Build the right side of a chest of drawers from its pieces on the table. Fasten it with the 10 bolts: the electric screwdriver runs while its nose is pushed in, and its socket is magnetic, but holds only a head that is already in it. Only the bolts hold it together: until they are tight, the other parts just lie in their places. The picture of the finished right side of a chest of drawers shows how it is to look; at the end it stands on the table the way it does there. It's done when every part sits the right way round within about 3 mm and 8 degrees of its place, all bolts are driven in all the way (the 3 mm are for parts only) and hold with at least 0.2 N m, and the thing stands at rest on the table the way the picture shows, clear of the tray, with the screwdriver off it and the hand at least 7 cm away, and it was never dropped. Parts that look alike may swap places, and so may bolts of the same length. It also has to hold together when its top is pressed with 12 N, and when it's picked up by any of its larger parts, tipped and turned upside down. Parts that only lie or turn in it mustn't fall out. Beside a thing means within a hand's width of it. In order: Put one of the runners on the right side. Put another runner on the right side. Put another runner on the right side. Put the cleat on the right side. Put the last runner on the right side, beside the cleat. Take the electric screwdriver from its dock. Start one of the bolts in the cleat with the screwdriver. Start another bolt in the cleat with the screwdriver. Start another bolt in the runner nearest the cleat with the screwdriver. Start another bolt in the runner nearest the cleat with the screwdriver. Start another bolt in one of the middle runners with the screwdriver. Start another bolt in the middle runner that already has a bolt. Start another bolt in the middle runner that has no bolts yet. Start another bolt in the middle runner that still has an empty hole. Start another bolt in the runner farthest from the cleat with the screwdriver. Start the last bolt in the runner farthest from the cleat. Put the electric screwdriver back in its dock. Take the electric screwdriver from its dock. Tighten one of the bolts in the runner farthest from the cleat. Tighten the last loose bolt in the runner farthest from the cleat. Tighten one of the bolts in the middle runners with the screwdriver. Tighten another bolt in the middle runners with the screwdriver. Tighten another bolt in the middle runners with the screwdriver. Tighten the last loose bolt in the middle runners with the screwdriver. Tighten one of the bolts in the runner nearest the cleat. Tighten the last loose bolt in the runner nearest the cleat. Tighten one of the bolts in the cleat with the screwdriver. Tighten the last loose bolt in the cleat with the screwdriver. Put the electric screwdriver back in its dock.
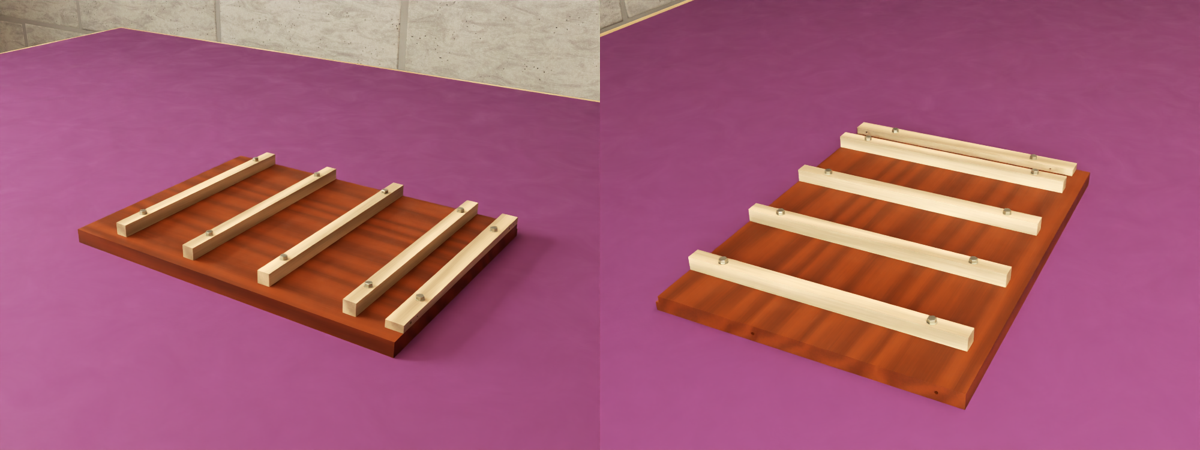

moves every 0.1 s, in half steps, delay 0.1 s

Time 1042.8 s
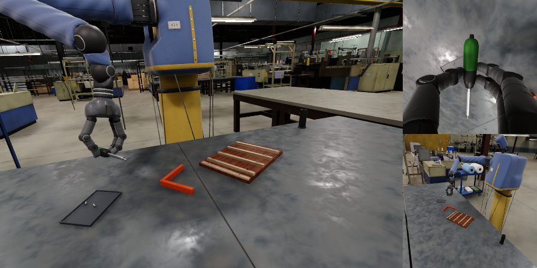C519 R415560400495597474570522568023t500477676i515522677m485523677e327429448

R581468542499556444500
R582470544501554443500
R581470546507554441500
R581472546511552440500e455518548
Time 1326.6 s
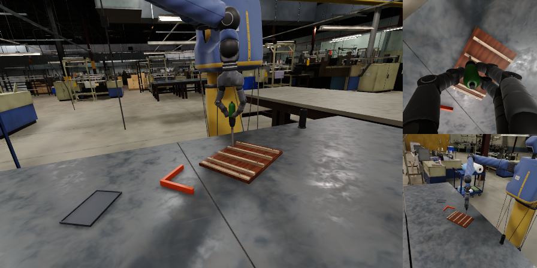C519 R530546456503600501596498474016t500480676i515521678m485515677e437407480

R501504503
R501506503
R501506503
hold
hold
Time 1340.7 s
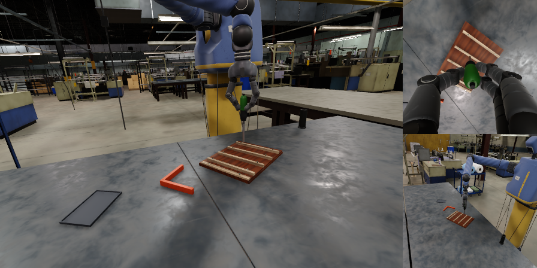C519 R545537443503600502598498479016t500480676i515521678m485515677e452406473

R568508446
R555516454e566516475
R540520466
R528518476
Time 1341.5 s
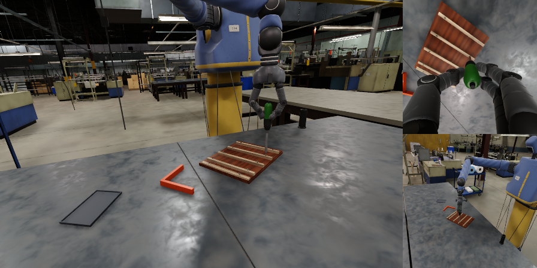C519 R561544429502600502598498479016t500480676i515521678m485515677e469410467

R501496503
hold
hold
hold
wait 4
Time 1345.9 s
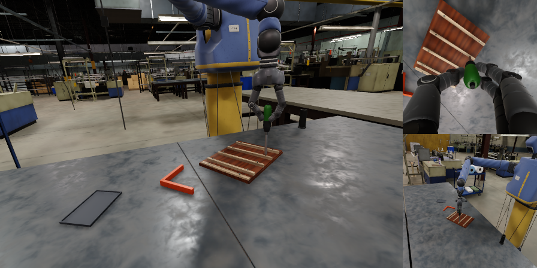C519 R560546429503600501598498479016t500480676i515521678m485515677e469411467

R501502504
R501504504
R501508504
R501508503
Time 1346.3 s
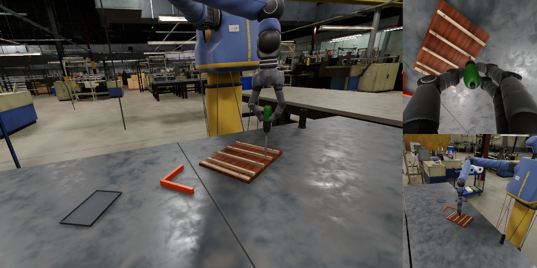C519 R560546429503600501598498479016t500480676i515521678m485515677e469412467

R501508504
hold
R501506504
hold
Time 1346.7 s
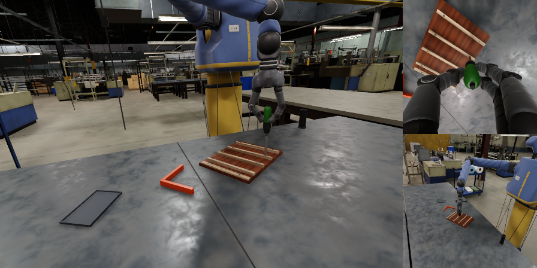C519 R560547429503600501598497479016t500480676i515521678m485515677e469412467

R499504504
hold
R501504504
hold
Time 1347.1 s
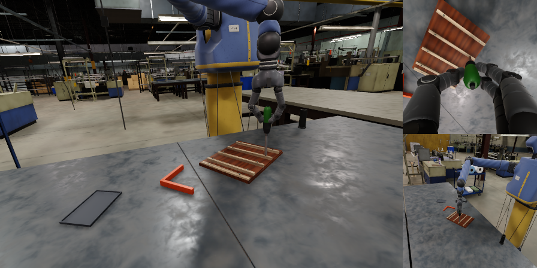C519 R560547429503600501598497479016t500480676i515521678m485515677e469413467

hold
R499504502
hold
hold
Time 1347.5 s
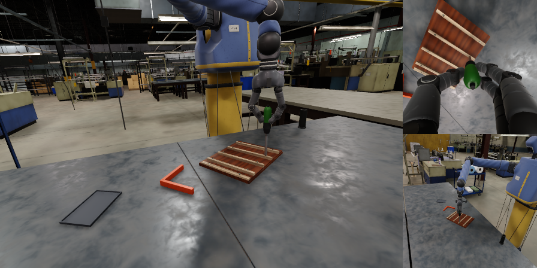C519 R560547429503600501598497479016t500480676i515521678m485515677e469413467

hold
R501504504
hold
hold
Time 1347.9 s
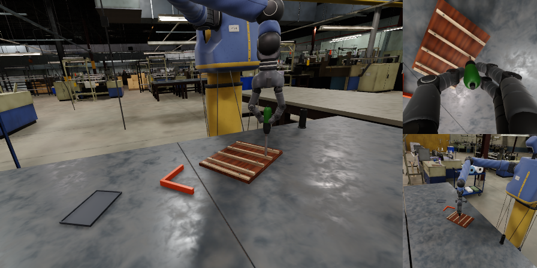C519 R560548429503600501598497479016t500480676i515521678m485515677e469413467

R501504504
hold
hold
hold
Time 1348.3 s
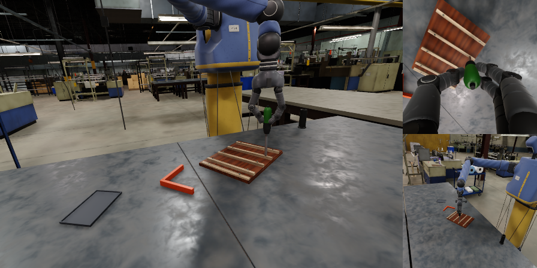C519 R560548429503600501598497479016t500480676i515521678m485515677e469413467

R501504504
R501506504
hold
hold
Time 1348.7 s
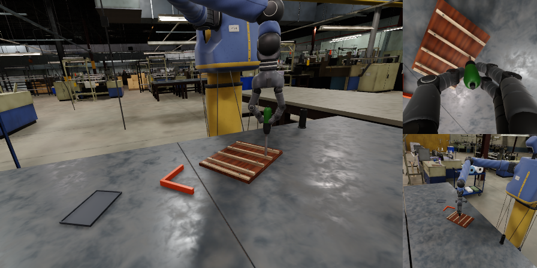C519 R561548429503600501598497479016t500480676i515521678m485515677e469413467

hold
hold
R499504504
hold
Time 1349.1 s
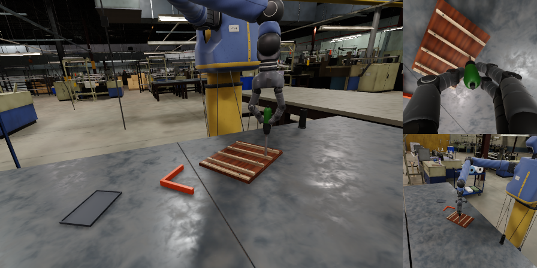C519 R560548429503600501598497479016t500480676i515521678m485515677e469413467

R501506503
hold
hold
Rt500523490
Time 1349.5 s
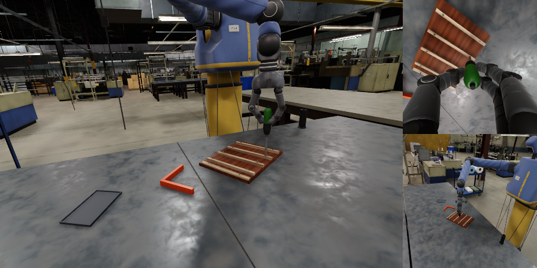C519 R561548429503600501598497479016t500480676i515521678m485515677e469413467

hold
R499504504
Rm500485494
hold
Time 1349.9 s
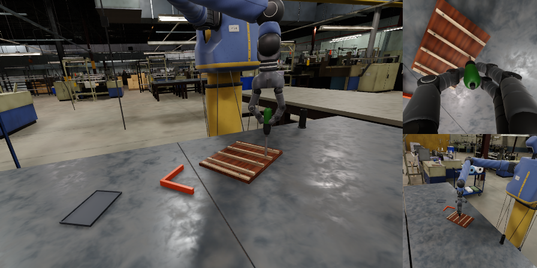C519 R560548429503600501598497479016t500480676i515521678m485515677e469413467

R501504504
hold
hold
hold
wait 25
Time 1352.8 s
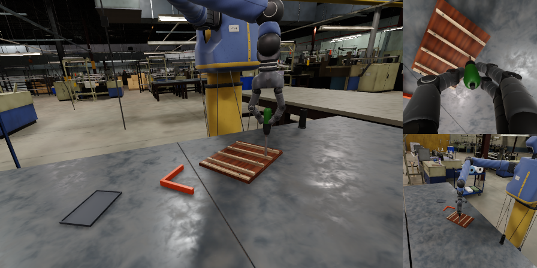C519 R560548429503600501598497479016t500480676i515521678m485515677e469413467

hold
hold
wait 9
R501500504499490502500
R501494504499482502500e509492499
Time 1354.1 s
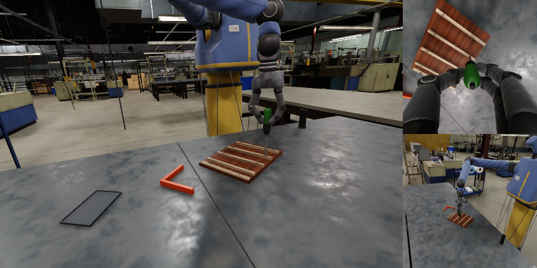C519 R560548429503600501598497479016t500480676i515521678m485515677e469413467

R501494503500486500500
R501496503
R499492502500502500500
R501488504499506502500
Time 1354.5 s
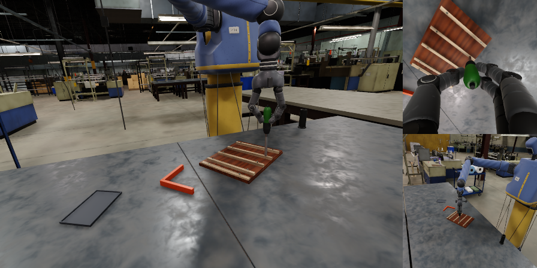C519 R560547429503600501599497487016t500480676i515521678m485515677e469412467

hold
hold
R501494503500502500500
hold
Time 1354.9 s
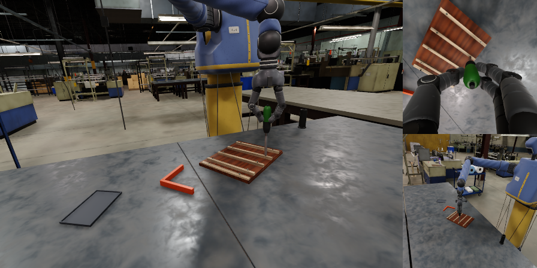C519 R560546429502600501599498484016t500479676i515521678m485515677e469411467

R501496503500500500500
R501496503m500486495
hold
Rt500524489
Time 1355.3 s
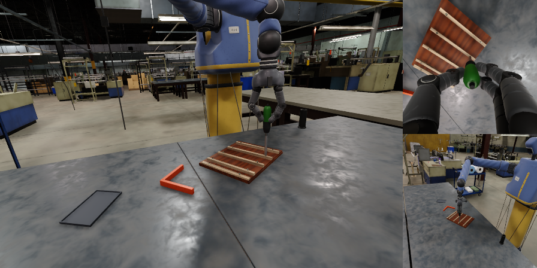C519 R560546429502600501599498484016t500479676i515521678m485515677e469411467

Rm500486494
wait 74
R501494503
R501490503
R501486503
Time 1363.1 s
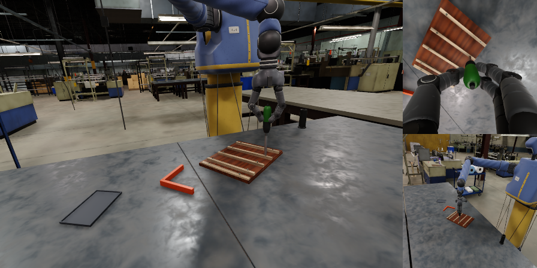C519 R560546429502600501599498484016t500479676i515521678m485515677e469411467

R501484503
R501482503
R500478500
R491474490
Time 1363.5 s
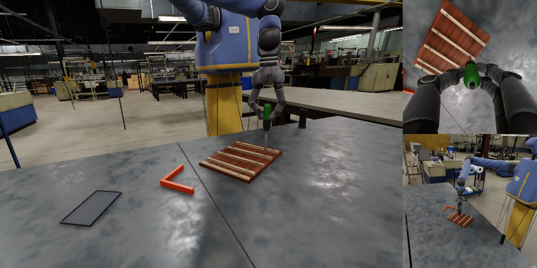C519 R560543428502600501599498484016t500479676i515521678m485515677e468410467

R473470473
R462474459
R454484449e485496505
R459502455
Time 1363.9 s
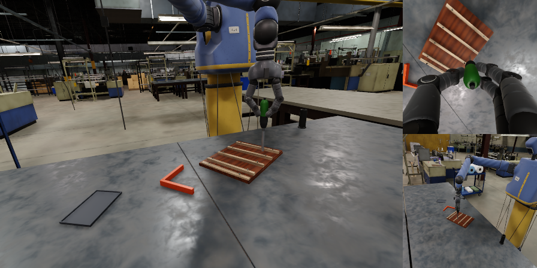C519 R553539420503600501599498484016t500479676i515521678m485515677e465408469

R468514465
R482520479
R493518491
R499510497
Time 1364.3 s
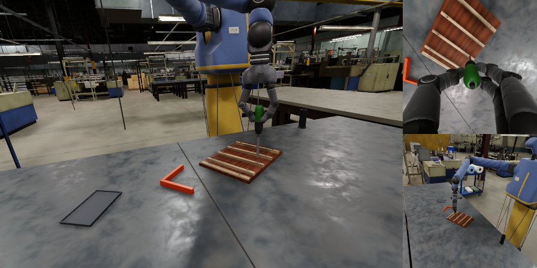C519 R548543415502600502599498484016t500479676i515521678m485515677e464410469

R501502503
hold
hold
hold
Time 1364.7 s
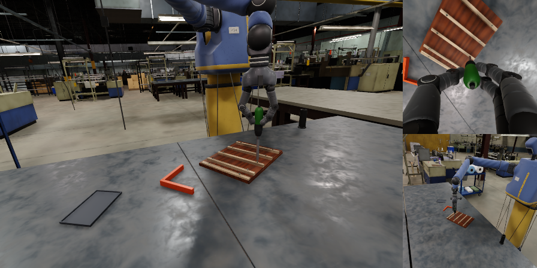C519 R548544415502600501599498484016t500479676i515521678m485515677e464411469

hold
hold
hold
hold
hold
hold
hold
hold
Rm500485494
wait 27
R501498503
R501500503
R501502503
R501502503
R501502503
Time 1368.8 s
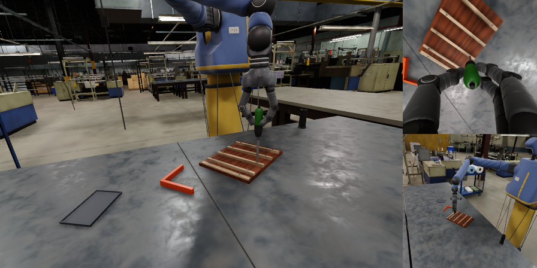C519 R548545414502600501599498484016t500479676i515521678m485515677e464411468

R501502503
R503502503e508504496
R503502503
R501504503
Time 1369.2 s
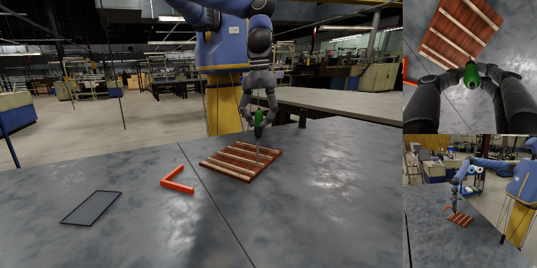C519 R548546414502600501599498484016t500480676i515521678m485515677e465411468

R501506503
hold
hold
hold
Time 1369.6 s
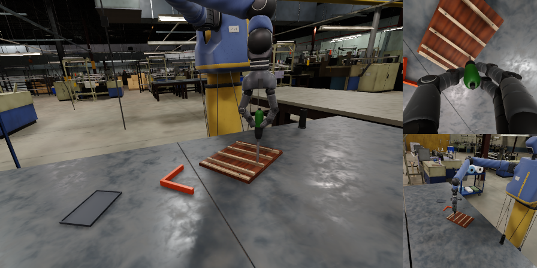C519 R548547414502600501599498484016t500480676i515521678m485515677e465412468

hold
hold
R499502502
R499504502
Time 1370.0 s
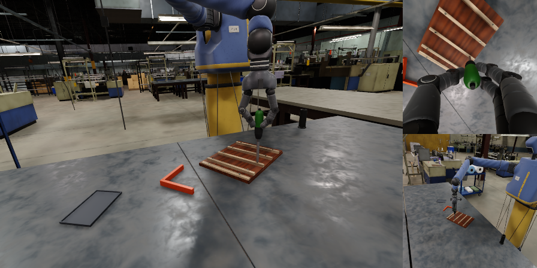C519 R548547414502600501599498484016t500480676i515521678m485515677e465412468

hold
hold
hold
hold
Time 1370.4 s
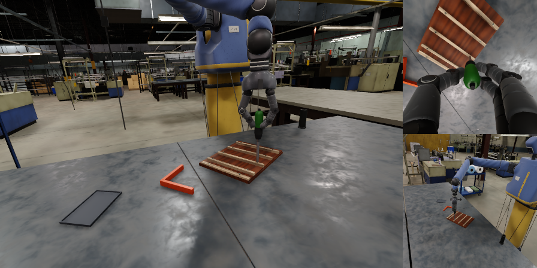C519 R548547414502600501599498484016t500480676i515521678m485515677e465412468

hold
R501504504
hold
R501504503
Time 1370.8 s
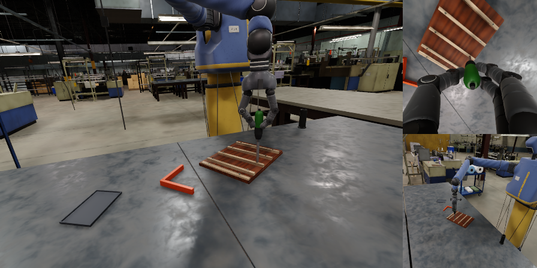C519 R548548414502600501599498484016t500480676i515521678m485515677e465412468

hold
R501504503
hold
hold
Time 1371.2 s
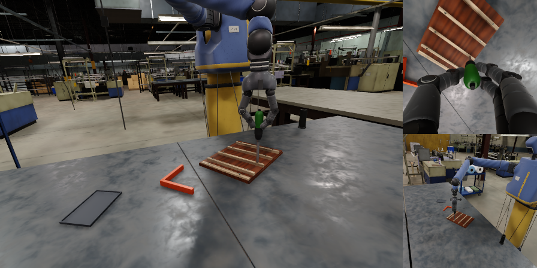C519 R548548414502600501599498484016t500480676i515521678m485515677e465412468

R501504504
hold
R501504503
hold
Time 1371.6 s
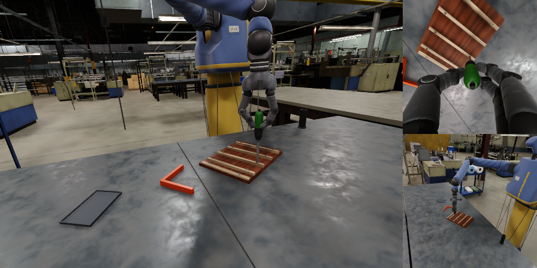C519 R548548414502600501599498484016t500480676i515521678m485515677e465412468

hold
R501504504
hold
R501504504
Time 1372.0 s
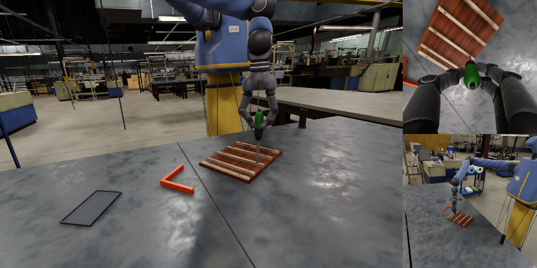C519 R548548414502600501599498484016t500480676i515521678m485515677e465413468

hold
hold
R502504505
hold
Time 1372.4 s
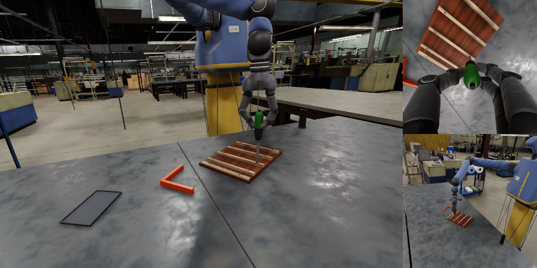C519 R548548414502600501599498484016t500480676i515521678m485515677e465413468

R501504504
Rm500485493
hold
R501504503
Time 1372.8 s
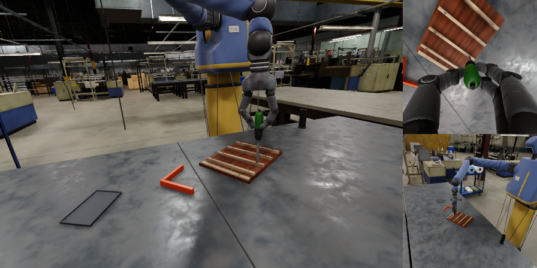C519 R548548414502600501599498484016t500480676i515521678m485514677e465413468

Rm500485494
hold
hold
hold
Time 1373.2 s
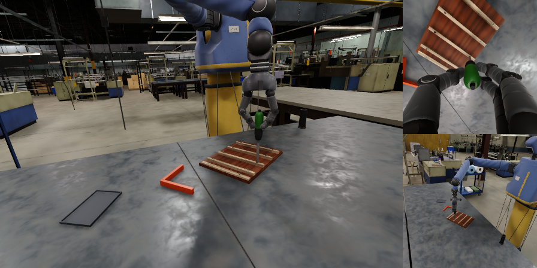C519 R548548414502600501599498484016t500480676i515521678m485514677e466413468

hold
hold
hold
hold
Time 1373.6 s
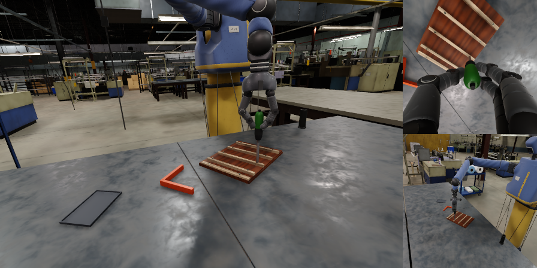C519 R548548414502600501599498484016t500480676i515521678m485514677e466413468

hold
hold
hold
hold
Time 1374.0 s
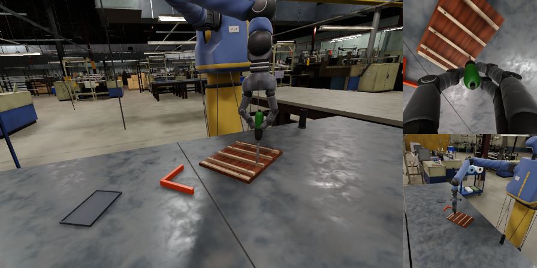C519 R548548414502600501599498484016t500480676i515521678m485514677e466413468

hold
hold
hold
hold
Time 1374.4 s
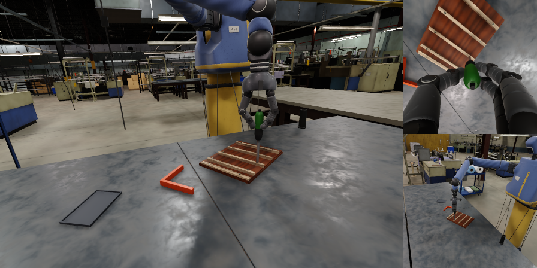C519 R548548414502600501599498484016t500480676i515521678m485514677e466413468

hold
hold
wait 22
R501502504500494500500
R501498503500486500500
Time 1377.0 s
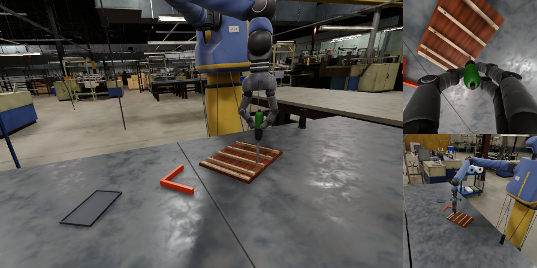C519 R548548414502600501599498484016t500480676i515521678m485514677e466413468

R501494503500484500500
hold
R501494503498498499500
R501490503498504499500
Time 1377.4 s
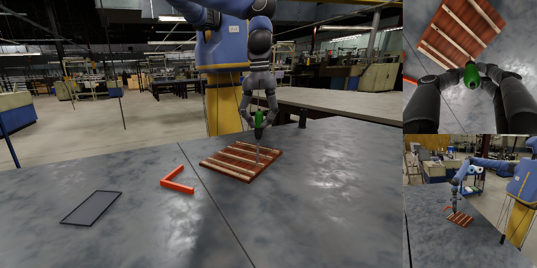C519 R548548414502600502600498492016t500480676i515521678m485514677e466412468

R501488503500506500500
hold
hold
R501494504
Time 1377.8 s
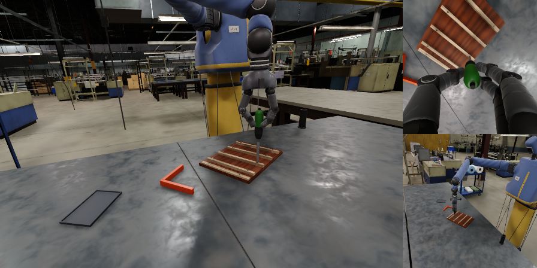C519 R548547414503600502599497489016t500480676i515521678m485515677e465411468

hold
hold
hold
hold
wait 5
